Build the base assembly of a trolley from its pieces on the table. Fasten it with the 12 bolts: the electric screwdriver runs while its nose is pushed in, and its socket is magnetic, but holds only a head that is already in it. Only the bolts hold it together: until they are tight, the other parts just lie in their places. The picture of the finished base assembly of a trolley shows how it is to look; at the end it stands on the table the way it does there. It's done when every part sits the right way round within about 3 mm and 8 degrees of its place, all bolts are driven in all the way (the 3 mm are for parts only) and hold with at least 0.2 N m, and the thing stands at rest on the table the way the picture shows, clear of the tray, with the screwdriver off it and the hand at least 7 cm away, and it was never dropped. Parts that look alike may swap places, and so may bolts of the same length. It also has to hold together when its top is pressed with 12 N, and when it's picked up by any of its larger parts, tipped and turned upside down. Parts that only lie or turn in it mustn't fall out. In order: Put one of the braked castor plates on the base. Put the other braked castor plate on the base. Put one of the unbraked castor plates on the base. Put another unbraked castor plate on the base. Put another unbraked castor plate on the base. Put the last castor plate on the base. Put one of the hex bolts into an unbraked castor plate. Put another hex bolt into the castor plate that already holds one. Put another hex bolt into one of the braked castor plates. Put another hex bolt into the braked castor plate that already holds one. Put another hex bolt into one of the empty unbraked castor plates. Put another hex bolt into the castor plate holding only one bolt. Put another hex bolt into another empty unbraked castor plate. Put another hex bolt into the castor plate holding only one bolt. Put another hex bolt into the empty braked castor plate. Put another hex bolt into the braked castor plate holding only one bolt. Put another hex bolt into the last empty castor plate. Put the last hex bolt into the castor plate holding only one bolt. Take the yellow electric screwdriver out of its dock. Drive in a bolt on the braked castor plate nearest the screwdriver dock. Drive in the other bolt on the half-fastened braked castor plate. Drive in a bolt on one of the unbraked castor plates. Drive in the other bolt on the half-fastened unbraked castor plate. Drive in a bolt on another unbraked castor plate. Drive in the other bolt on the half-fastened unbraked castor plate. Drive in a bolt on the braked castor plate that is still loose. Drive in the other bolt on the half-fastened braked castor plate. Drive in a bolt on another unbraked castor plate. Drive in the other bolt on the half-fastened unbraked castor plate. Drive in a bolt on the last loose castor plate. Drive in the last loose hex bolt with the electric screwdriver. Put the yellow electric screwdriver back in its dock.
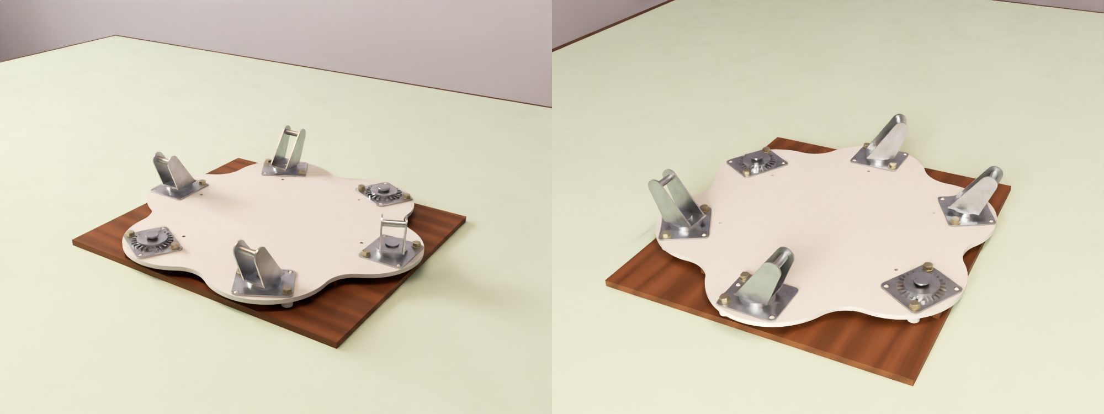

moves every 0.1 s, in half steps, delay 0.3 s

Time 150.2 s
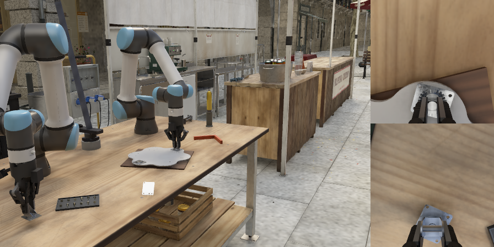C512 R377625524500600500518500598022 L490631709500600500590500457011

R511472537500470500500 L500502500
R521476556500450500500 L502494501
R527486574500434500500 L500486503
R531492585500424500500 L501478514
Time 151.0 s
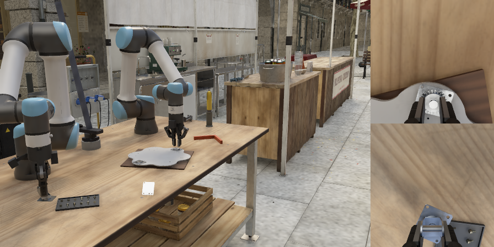C512 R384618544500600499458501591022 L490627711500600500590500457019

R530496592503418500500 L513496597499506504540
R530494592502418501500 L506498602499506504540
R533494595500418500500 L503496606499506502540
R533496595501418498500 L505494603499504502522
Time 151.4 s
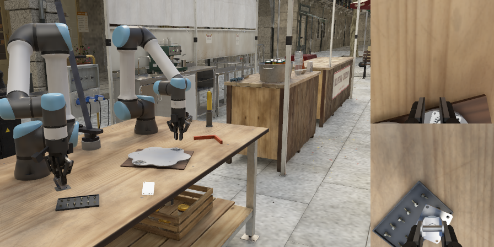C512 R391618564500600500413500549022 L492624728498600498589500454019

R533498595503418500500 L508494603500504503500
R534498593502420501500 L512498601500506503500
R535498592500420500500 L513504600500506503500
R535498592501418498500 L514502602500506503500
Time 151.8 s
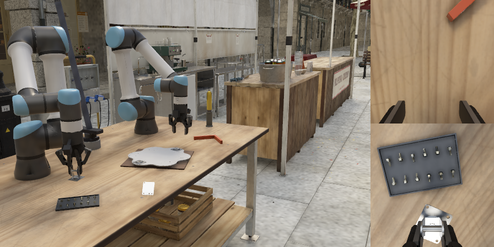C512 R398617583500600499400500495022 L494623748497600495587501450067

R535500589503418500500 L512498604500506503500
R534500591503418500500 L511496603499506504500
R530500595503418500500 L509494599497506503500
R529500597503418500500 L511496600499506502500
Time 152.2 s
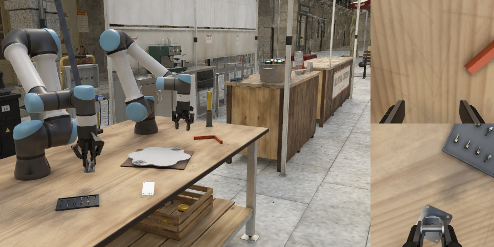C512 R407617606499600499427499431022 L497623773494600493584502446067

R528500594503420500500 L512496601500506503500
R528500594503420500500 L514496605499506504500
R531502594503418500500 L515494607500506503500
R534500593503416500500 L514494608500506503500
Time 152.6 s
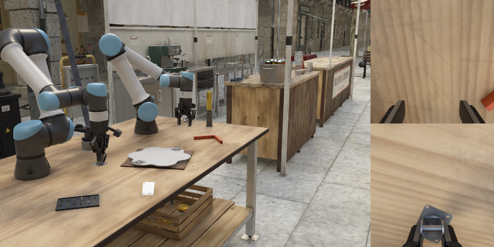C512 R413617626499600499482499402022 L500623795492599491582501442067

R534496591503418500500 L513496607499506504500
R536492595501418498500 L513498607499506504500
R536494598503418500500 L514498605499506502500
R534498596503418500500 L515494604499506502500
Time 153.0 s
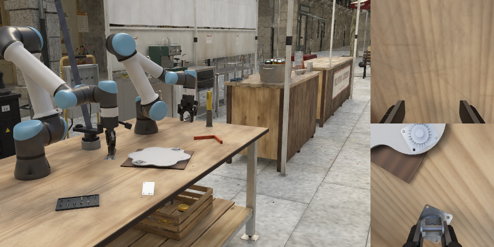C512 R420617647499600499543499410022 L503621818489599489579501438067

R534500593503418500500 L515492604497506503500
R534500593503420500500 L514494602497506503500
R536498595503420500500 L511496605497506503500
R532504584503428500500 L508498603499506502500
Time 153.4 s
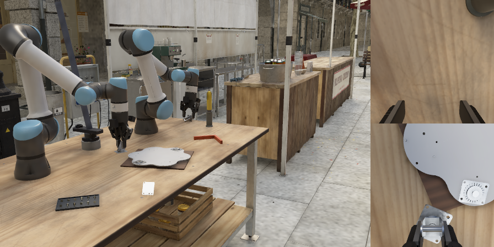C512 R428616668499600498588500453022 L506620840487598487576501435067

R526512569503440500500 L508498603499506502500
R520524545503460500500 L508500603497506503500
R514530524501478498500 L508502603497506503500
R508526509501490498500 L506504599499506502500
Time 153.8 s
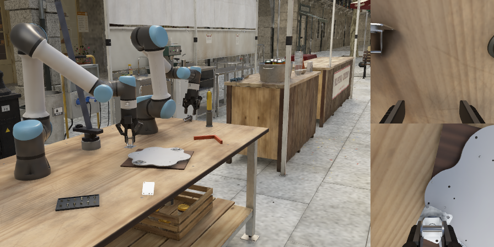C512 R435616687499600499600501509022 L509620863485598485573500431067

R503518503 L505506590499506502500
L505512569499504502500
L504518545
L502518523500502500500
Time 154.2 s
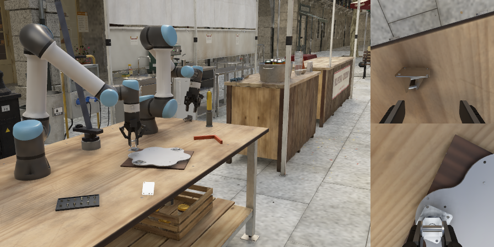C512 R437622691500600499597500525022 L511620885482597483570500428067

L499514504
L500508497
hold
hold
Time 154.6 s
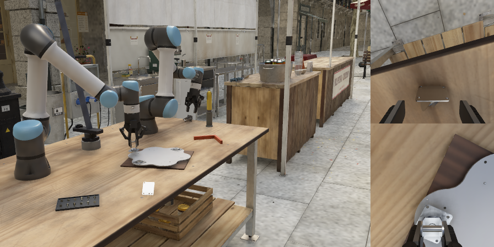C512 R437623691500600499597500524022 L512623894481596482568499427067

hold
L500500500
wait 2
R500500500
hold
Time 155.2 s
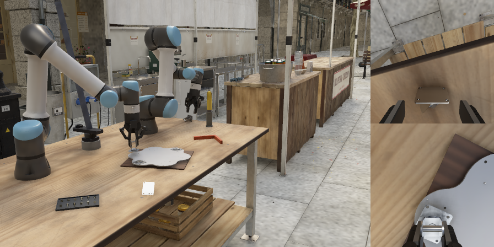C512 R437623691500600499597500524022 L512624893481597482568500427067

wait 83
R498504499 L498502499
R497510500 L498506499
R499514502 L497514497
R500518503 L495522496500498500500
R500516503 L494528495
R500514503 L494532495
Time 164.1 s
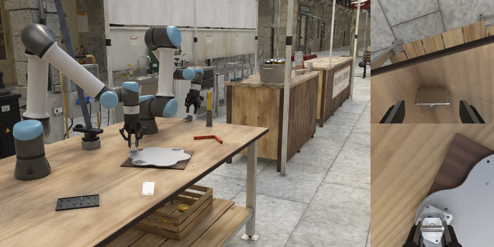C512 R437624691500600499597500524022 L511625893481597482568500427067

R500508503 L495532496
R500504500 L495528496
R500504500 L495518496
R500506500 L497510497
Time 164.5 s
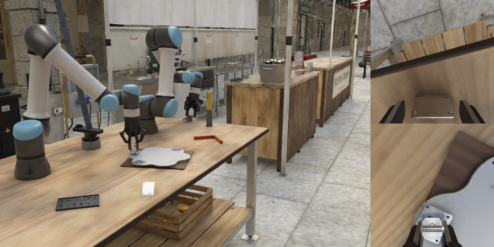C512 R437628692500600499597500524022 L510631892481597482569500427067

hold
R500506500
L500500500502500501476
hold
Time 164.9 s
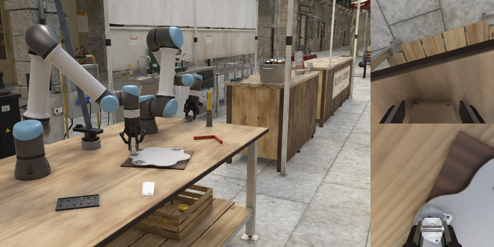C512 R437628692500600500597500524022 L509635892481597482569500427067

R500506500500500500500 L500500500500500500500
hold
hold
L500500500500500500492
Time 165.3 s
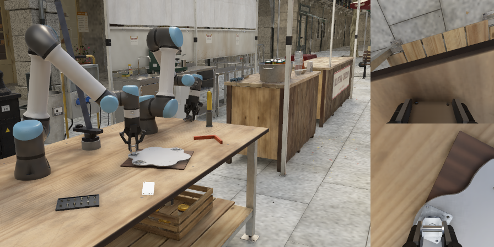C512 R437628692500600500597500524022 L509635892481597483569500427051

hold
L500496500
L497490500
L499478502
L502466501
L503468503
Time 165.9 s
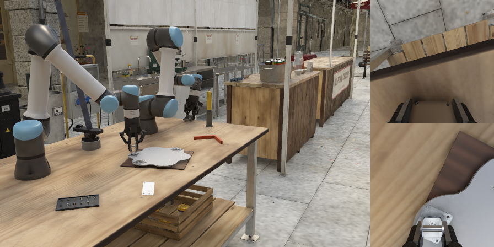C512 R437628692500600500597500524022 L509634892481597482569500427050

L502476501
L500488500
hold
hold
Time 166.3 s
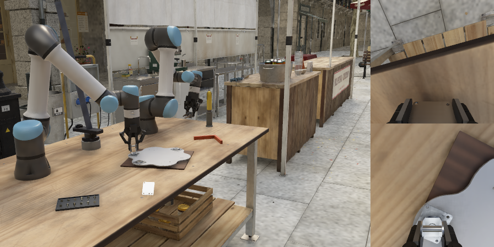C512 R437628692500600500597500524022 L509628892481597483569500427050

hold
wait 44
R500506500500500500517
L499498492
L497496479496498502500
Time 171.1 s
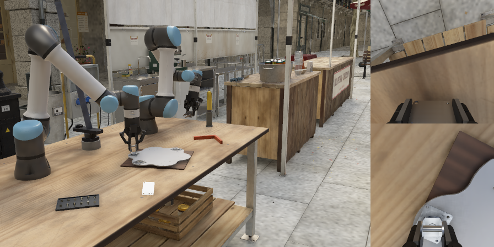C512 R437628692500600500597500524022 L509627892481597482569500427050

L495492456493496502500
L491488435490494502500
R500494500 L490482419489492504500
R500484500 L490480406485492506500
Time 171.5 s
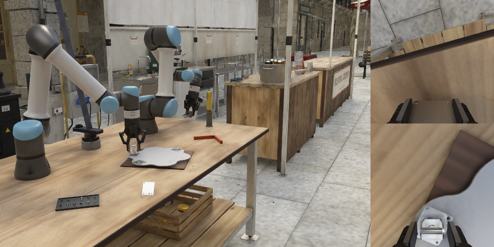C512 R437629692500600500597500524039 L509627891481597482569500427050

R499470502 L493478403482492506500
R497460500 L495476402482490506500
R506448505501504498500 L494476401482490506500
R517440511504512498500 L494478401482492506500
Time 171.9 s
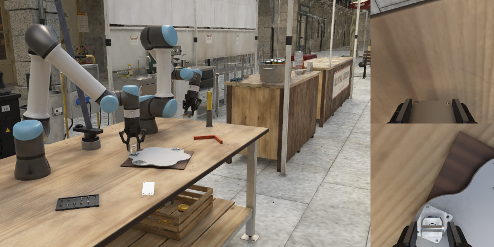C512 R437627692500600500597500524039 L507624873480594473573496432050

R530436523510520498500 L491480401482492506500
R546436533515530497500 L488480402481490507500
R559440541518538497500 L488480402481490507500
R564444545521542497500 L488480402484492507500
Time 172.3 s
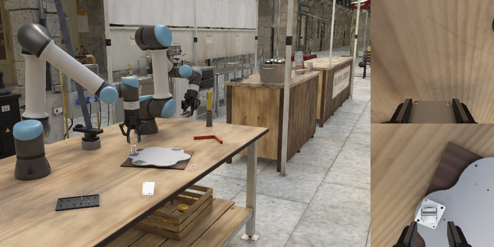C512 R438617693501600501598499520039 L505619851478589461578492437050

R567446548524542496500 L488480402484492507500
R566444549525542498500 L488478404482490506500
R569442552526542500500 L487478400481490507500
R572440555526542500500 L488480399482492509500
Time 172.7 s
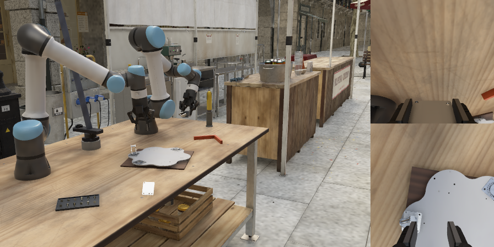C512 R450603702506599513600495493039 L502615829476583449582489444050

R573444556527542502500 L489480397482492509500
R570444556529542503500 L492480400481492507500
R564452551527538505500 L492480400482492506500
R558462546526534506500 L489480397482492509500
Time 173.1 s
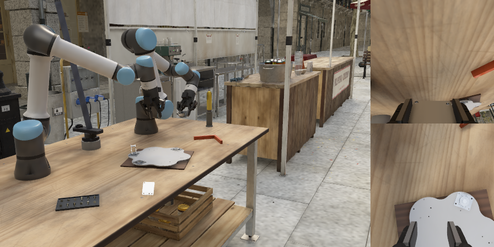C512 R466590713513595527592498461039 L499611808475575438586488450050

R545480537520526504500 L489478400482492509500
R531498531514518502500 L489476400481492507500
R519510521509510502500 L490476403481490507500
R511516512 L488476402482490509500
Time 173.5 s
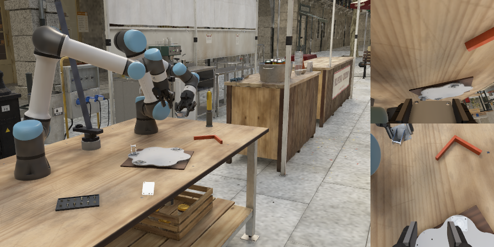C512 R480579724520590540577511437039 L496607785474566429589488456050

R505512507501500498500 L489476400482492509500
L491478399484492507500
L488482404484492507500
L488486417484494507500
